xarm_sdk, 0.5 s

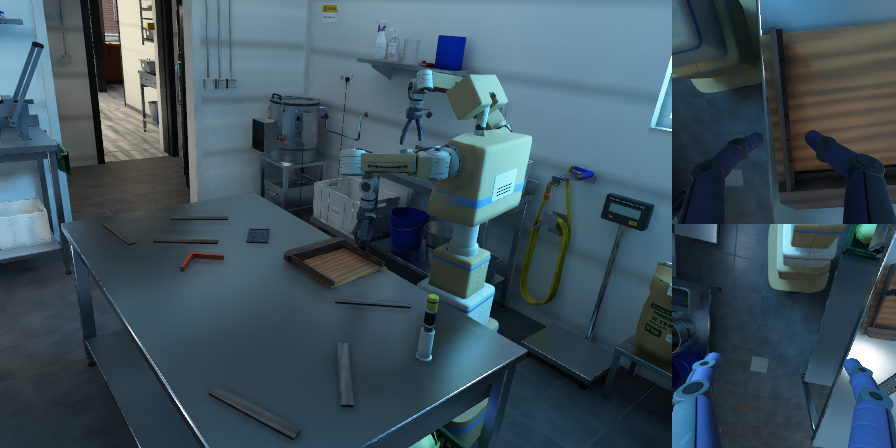R 395 -108 441, 0 0 -100, 0 100 0, 126, tips 0 -74 146, 0 74 147. L 299 298 89, 0 0 -100, 15 99 0, 44, tips 0 31 146, 0 -30 147. Base. Camera -840 1794 894, 61 -70 -37, -74 -67 7
right.set_servo_cartesian([395.1, -107.8, 441.3, -179.9, -0.1, -180.0])
right.set_gripper_position(850)
right.move_thumb(0.0, -74.4, 146.1)
right.move_index(0.0, 73.7, 146.7)
left.set_servo_cartesian([299.4, 297.7, 89.1, -179.9, 0.2, 171.4])
left.set_gripper_position(296)
left.move_thumb(0.0, 30.8, 146.1)
left.move_index(0.0, -29.8, 146.8)
base.move(0.0, 0.0, 0.0)

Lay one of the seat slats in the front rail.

right.set_servo_cartesian([394.9, -107.6, 440.8, -179.9, -0.1, -180.0])
right.move_index(0.0, 73.6, 146.8)
left.set_servo_cartesian([298.5, 297.3, 101.5, -179.8, -0.4, 171.3])
left.set_gripper_position(301)
left.move_thumb(0.0, 30.3, 146.1)
left.move_index(0.0, -30.1, 146.7)
base.move(-0.1, 0.0, 0.0)
